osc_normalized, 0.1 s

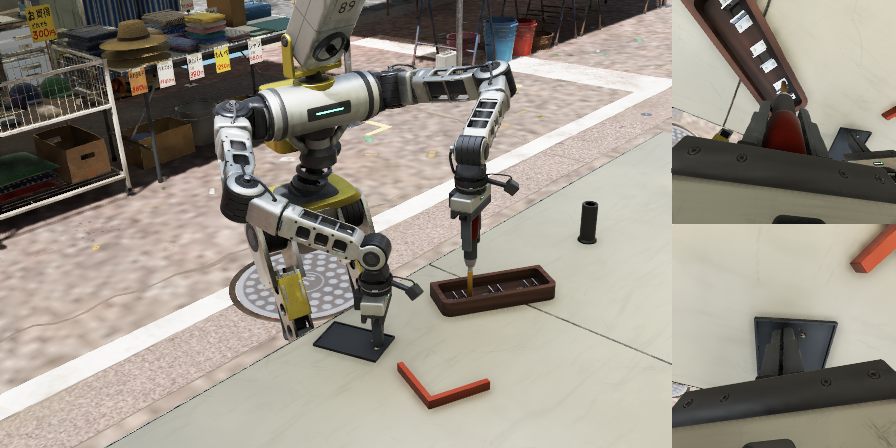R 523 -135 15, 0 0 -100, 75 -66 0, 2. L 512 115 166, 1 1 -100, 49 -87 0, 34. Base. Camera 1668 -807 930, -80 41 -43, 48 87 -6

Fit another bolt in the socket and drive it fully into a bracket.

[0.000, 0.000, 0.000, 0.000, 0.000, 0.000, 0.94, 0.000, 0.000, 0.000, 0.000, 0.000, 0.000, 0.55, 0.000, 0.000, 0.000]
